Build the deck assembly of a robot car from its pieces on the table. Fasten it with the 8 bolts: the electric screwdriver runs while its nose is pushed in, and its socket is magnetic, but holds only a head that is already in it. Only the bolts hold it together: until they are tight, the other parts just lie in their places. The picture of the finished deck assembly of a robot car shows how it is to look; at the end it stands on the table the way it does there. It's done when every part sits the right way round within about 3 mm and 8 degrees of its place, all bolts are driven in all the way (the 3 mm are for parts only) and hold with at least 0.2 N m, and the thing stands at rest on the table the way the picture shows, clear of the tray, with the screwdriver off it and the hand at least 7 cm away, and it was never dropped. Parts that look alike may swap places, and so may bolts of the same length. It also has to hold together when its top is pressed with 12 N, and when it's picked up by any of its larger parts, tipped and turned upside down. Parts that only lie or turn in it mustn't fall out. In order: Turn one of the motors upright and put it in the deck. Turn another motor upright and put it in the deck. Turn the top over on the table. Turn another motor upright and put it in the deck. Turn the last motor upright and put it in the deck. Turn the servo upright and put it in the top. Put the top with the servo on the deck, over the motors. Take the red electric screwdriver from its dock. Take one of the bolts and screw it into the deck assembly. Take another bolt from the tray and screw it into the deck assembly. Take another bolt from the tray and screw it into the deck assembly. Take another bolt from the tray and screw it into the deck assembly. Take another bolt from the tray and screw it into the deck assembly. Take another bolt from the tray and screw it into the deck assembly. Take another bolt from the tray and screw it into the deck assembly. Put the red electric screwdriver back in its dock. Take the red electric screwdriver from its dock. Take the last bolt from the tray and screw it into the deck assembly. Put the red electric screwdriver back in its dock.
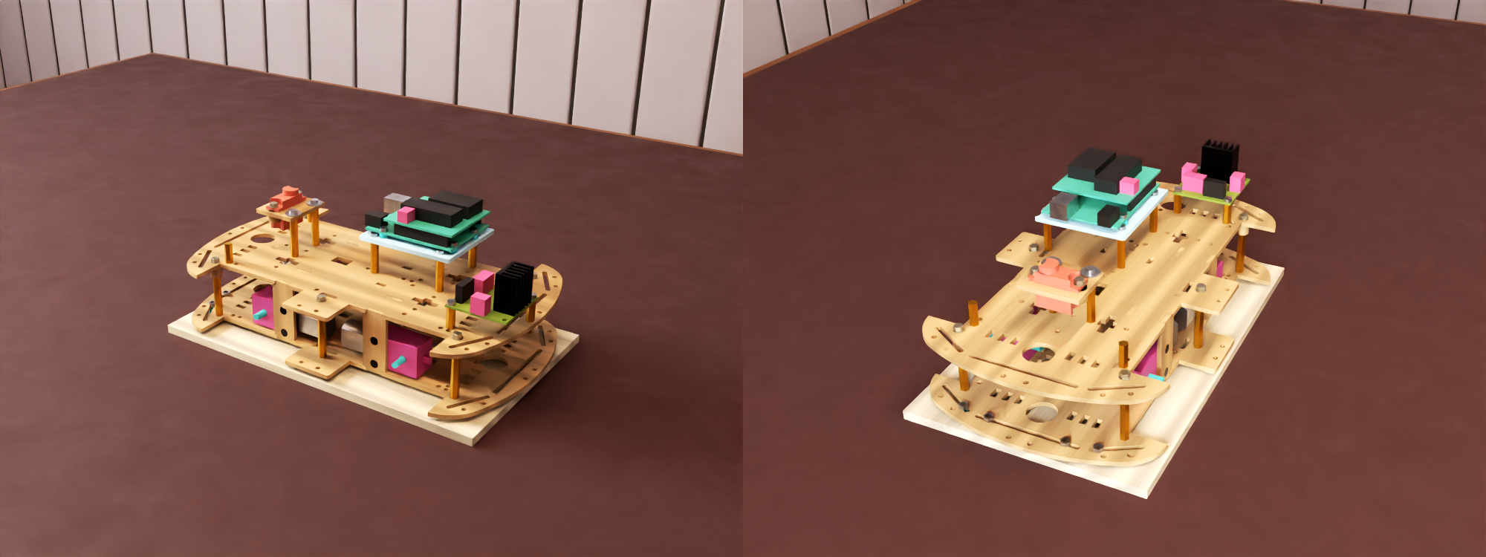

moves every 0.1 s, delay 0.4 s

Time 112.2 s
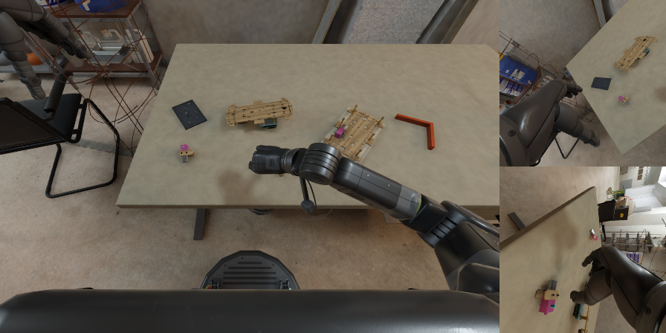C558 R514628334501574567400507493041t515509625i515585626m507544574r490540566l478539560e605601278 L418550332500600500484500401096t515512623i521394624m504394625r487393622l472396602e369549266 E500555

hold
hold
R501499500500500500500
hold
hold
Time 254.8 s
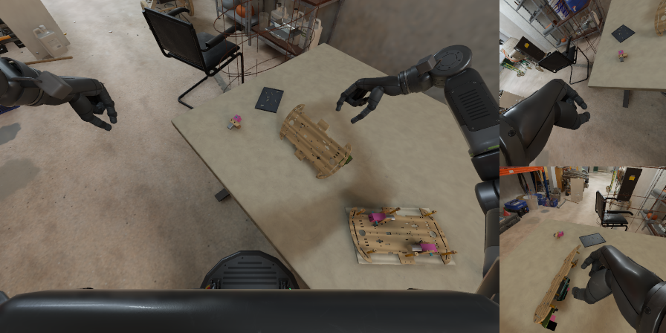C558 R573604364452582469446500584029t515517624i515577625m506544574r490540566l479539560e616579284 L419582333500600499483499402000t515464624i516442625m506457574r490460566l479461559e365556252 E500555

Rt500485500i500514500
hold
R501499499
hold
hold
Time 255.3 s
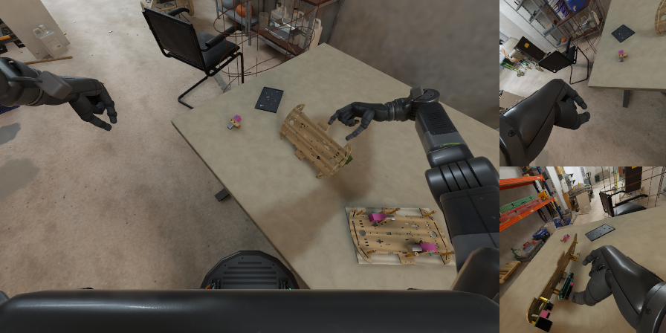C558 R575621365430556456446499584047t515505625i515590625m506544574r490540566l479539560e603584295 L419582333500600499483499402000t515464624i516442625m506457574r490460566l479461559e365556252 E500555

hold
hold
hold
hold
hold
hold
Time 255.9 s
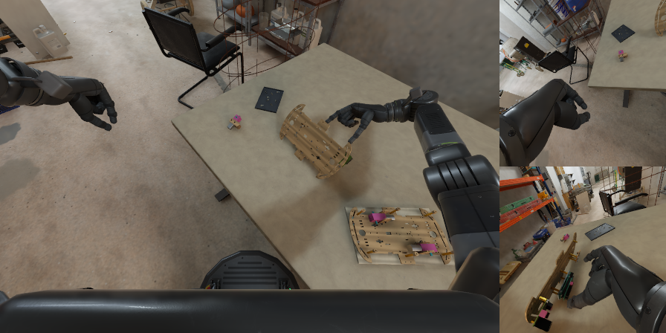C558 R575622366430556455446500584061t515495624i515599625m506544574r490540566l479539560e602584295 L419582333500600499483499402000t515464624i516442625m506457574r490460566l479461559e365556252 E500555

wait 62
R497502497
R490509493
R485515489
R482517487499500500500
R482516487e506514483
R483515488
R486513489
R488511491
